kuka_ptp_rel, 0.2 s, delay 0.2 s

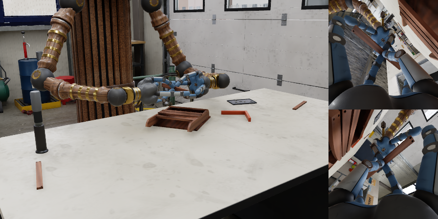R joints 65 37 -98 94 128 -56 -92, 586 30 930, 0 100 -1, 0 1 100, 0, tips 0 -9 179, 127 0 171, 0 9 179, -127 0 172. L joints 74 25 -83 92 113 -79 -85, 588 69 930, 1 -100 0, -1 0 -100, 0, tips 0 10 178, 126 0 172, 0 -9 179, -135 0 167. Torso joints 362. Base. Camera 1891 -872 1266, -80 53 -27, 55 83 -2

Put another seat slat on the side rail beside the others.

R: GRIP(7.3)
R: SET_thumb({thumb_x 0.0, thumb_y -2.2, thumb_z 0.9})
R: SET_index({index_x 3.4, index_y 0.0, index_z -2.5})
R: SET_middle({middle_x 0.0, middle_y 3.9, middle_z 1.5})
R: SET_ring({ring_x -4.4, ring_y 0.0, ring_z -3.9})
